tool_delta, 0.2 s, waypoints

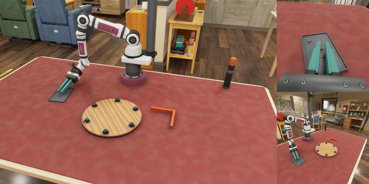R -452 699 1093, -44 37 -82, -88 0 48, 12. Camera 724, 1 54 84, 100 -1 0

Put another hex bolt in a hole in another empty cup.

R496500501495500502500
